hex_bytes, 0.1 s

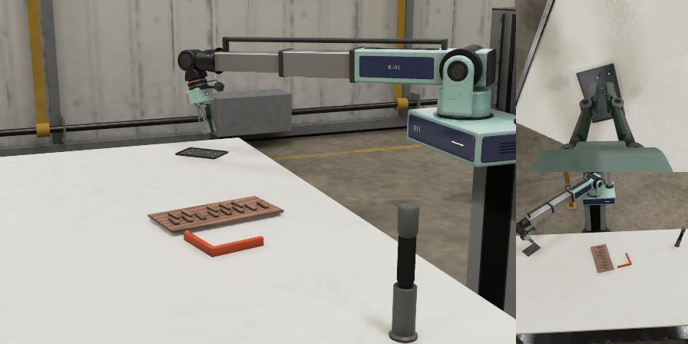R -164 510 2486, 23 95 -19, -62 -1 -78, 12. Base. Camera 601, 0 26 97, 100 1 0

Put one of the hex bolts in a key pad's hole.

7EA7D785C72E8E598FE11800800800
